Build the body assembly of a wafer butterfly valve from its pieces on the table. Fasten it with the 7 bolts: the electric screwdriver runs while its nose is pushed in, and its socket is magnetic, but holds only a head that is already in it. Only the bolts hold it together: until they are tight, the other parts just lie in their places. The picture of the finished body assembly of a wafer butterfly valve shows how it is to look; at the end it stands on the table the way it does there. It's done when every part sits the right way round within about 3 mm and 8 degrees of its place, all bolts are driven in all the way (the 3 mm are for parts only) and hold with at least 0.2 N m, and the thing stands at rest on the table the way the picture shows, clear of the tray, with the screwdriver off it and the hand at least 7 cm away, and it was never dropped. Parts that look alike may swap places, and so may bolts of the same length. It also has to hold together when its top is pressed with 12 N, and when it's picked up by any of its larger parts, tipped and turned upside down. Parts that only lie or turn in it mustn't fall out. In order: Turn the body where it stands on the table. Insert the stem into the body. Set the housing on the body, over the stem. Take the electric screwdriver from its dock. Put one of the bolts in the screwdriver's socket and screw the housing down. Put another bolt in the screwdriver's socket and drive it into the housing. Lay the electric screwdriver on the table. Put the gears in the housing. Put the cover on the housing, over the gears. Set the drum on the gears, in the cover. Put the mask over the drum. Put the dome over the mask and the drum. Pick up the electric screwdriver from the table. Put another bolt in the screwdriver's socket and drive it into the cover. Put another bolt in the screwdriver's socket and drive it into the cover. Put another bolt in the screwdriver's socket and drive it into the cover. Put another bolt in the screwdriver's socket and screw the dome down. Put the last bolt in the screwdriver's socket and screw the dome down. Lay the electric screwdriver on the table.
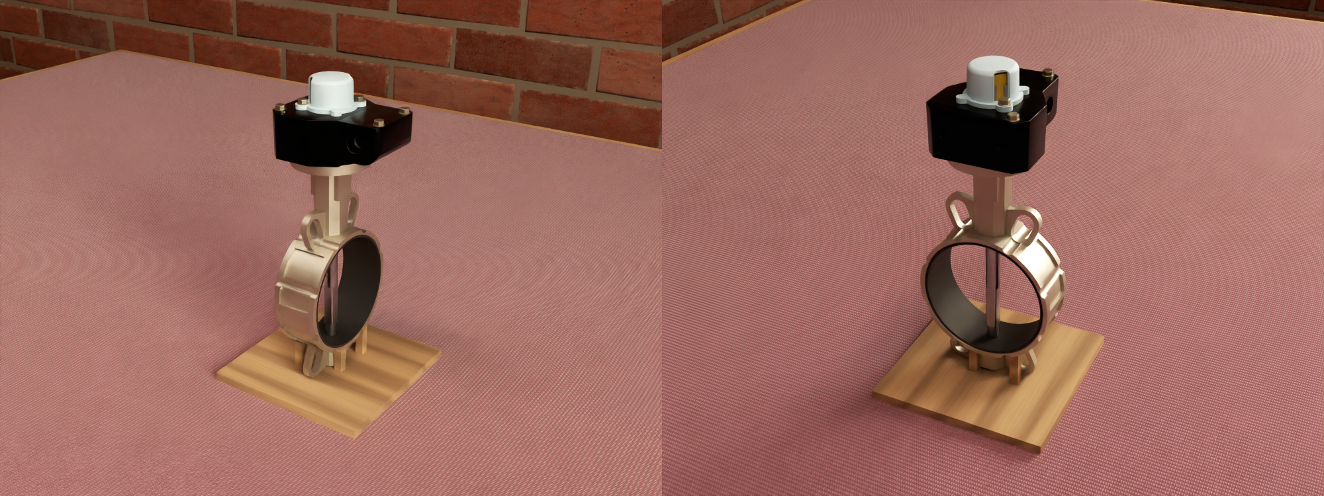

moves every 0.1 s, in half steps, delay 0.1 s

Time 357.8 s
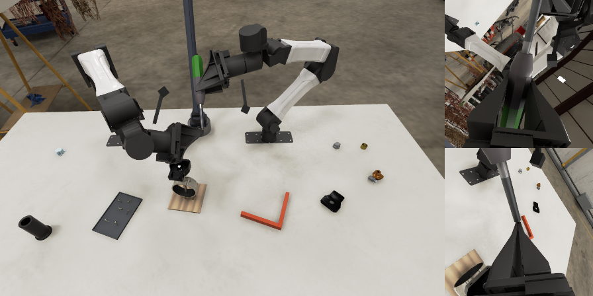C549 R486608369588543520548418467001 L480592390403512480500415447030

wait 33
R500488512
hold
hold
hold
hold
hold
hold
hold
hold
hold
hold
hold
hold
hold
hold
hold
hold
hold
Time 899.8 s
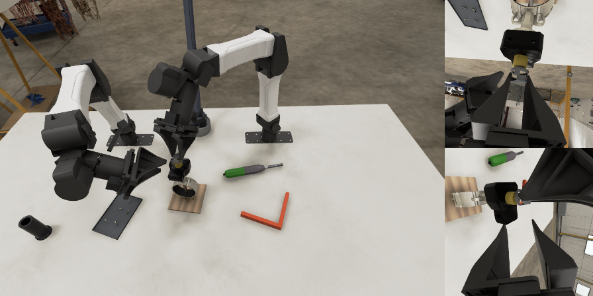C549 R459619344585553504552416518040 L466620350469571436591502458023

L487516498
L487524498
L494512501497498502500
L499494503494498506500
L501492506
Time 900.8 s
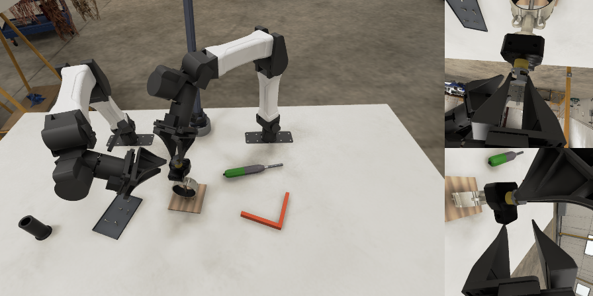C549 R459619344585553504552416518040 L465622350469571436591501458023

L496508500
L485514495502498499500
L490520494507498496500
L498524497512498493500
L501524497515498491500
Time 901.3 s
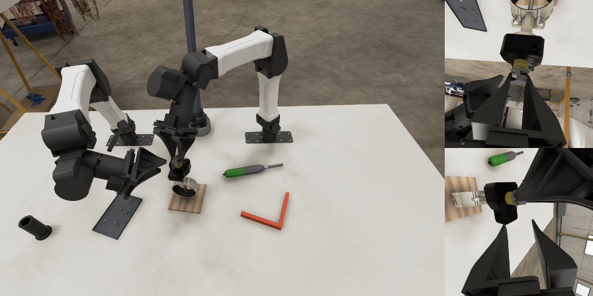C549 R459619344585553504552416518040 L465622350470571436591501458023

L503522501517500490500
L501512502514504492500
L500504500512508493500
L502504499512508493500
L502506499511508491500
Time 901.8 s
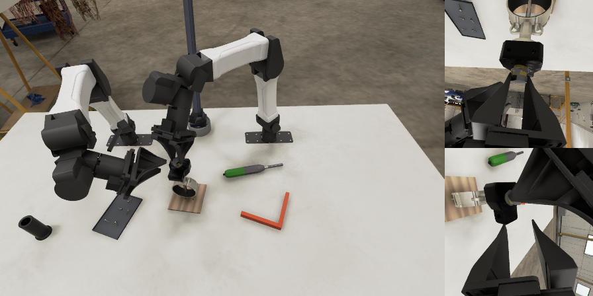C549 R459619344585553504552416518040 L465625350473576441591499458023

L502508503510502489500
L503512510507496489500
L504512511
hold
L505510509
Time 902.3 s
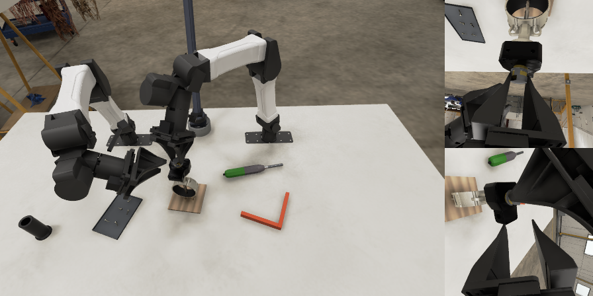C549 R459619344585553504552416518040 L465625350475578443590498457023

hold
hold
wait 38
L507506508502496496500
L514498503497490499500
L516500507497486499500
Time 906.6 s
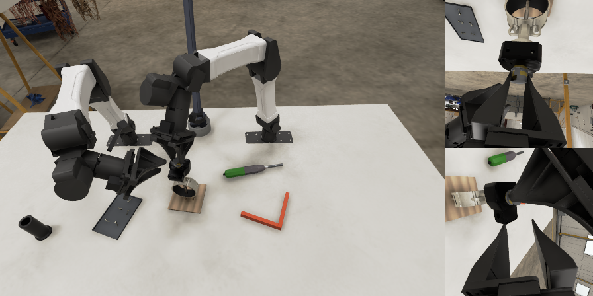C549 R459619344585553504551416518040 L465625350475578443591498458023

L515506514499488498500
L510510520499494498500
L502508522499504498500
L498502515498510501500
L495500508500516504500
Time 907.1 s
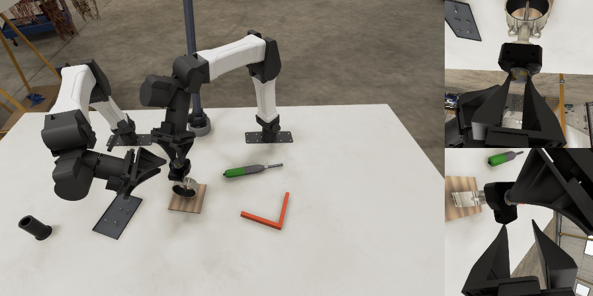C549 R459619344585553504551416518040 L465626350477577441592498462023

L500500500500518504500
L506502494502520503500
L511504496
L517506501503512501500
L512512509503508498500
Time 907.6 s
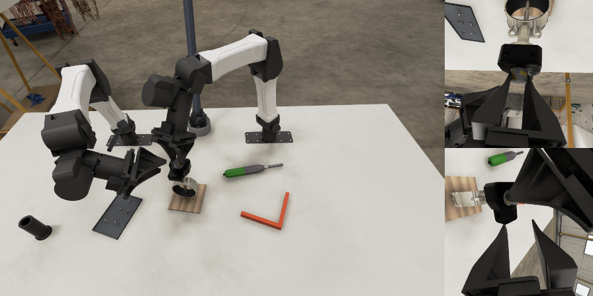C549 R459619344585553504551416518040 L465626350473577442590499456023

L499518517503502493500
L494522522506496490500
L503526521506490490500
L511524514506484487500
L514522508507484489500
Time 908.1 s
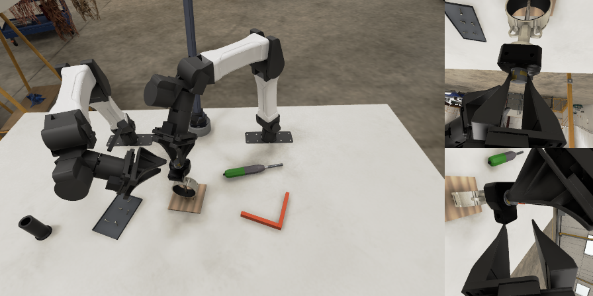C549 R459619344585553504551416518040 L465626350472576442590499456023

L514522503
L510520501508496490500
L507516500508502493500
L508506505505508497500
L505502509503510498500
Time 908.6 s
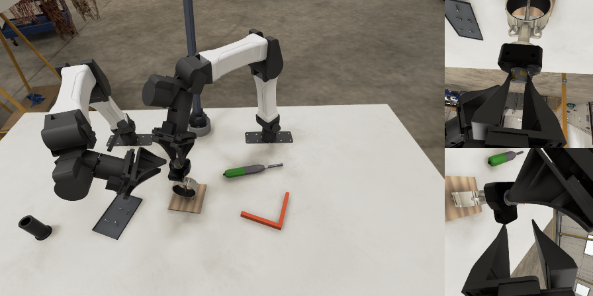C549 R459619344585553504551416518040 L465626350475576441592499461023

L507502512
L509504511
hold
hold
hold
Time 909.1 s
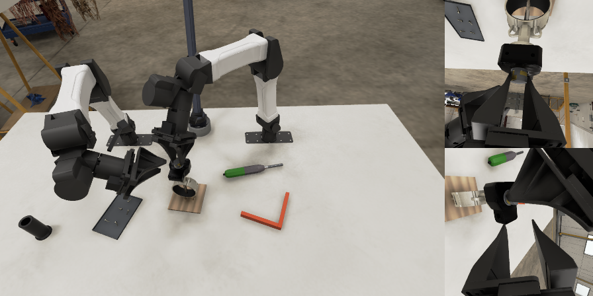C549 R459619344585553504551416518040 L465626350474576441591499458023

hold
L509504511504504500500
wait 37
L506500506502502499500
L501494502498500501519
L500492500
L499492498
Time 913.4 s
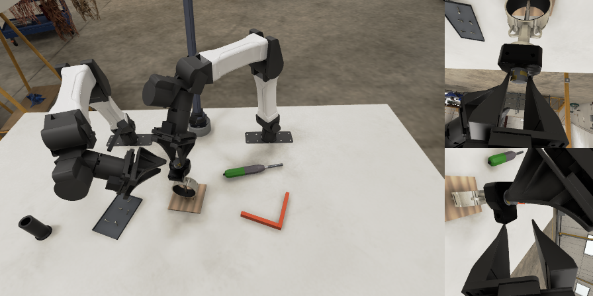C549 R459619344585553503551416518040 L465626350474576441591499458028

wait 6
L500488500
L505470509498498504500
L511446519496498505500
L514432524
L516422523
L513422522492498507500
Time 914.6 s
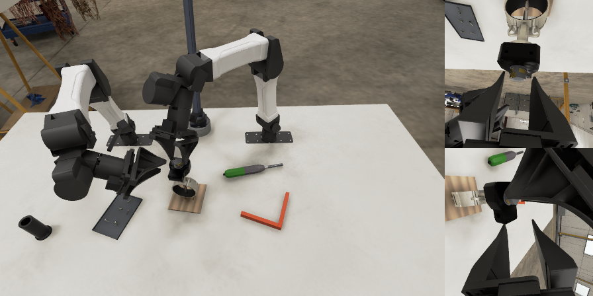C549 R459619344585553503551416518040 L466625351474577441591499458042

L514432520
L515448517
hold
hold
L508474509496498505500
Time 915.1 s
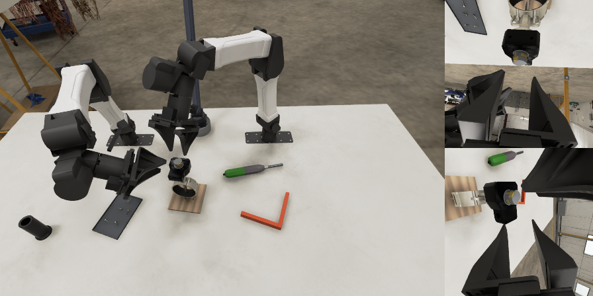C549 R459619344585553503551416518040 L467617353473575440591499458042

hold
L504472507
hold
hold
hold
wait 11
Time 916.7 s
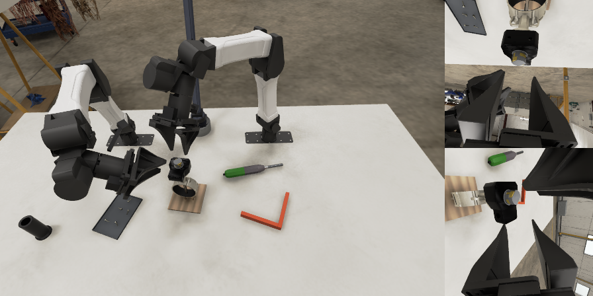C549 R459619344585553503551416518040 L467617353473576440591499458042

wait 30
L504476507496498505500
hold
hold
hold
hold
hold
hold
hold
hold
hold
hold
hold
hold
hold
hold
hold
hold
hold
hold
hold
hold
hold
hold
hold
hold
hold
hold
R497498499499502498506
R481502488498510504500
R461506477494520510500
R436516464494530517500
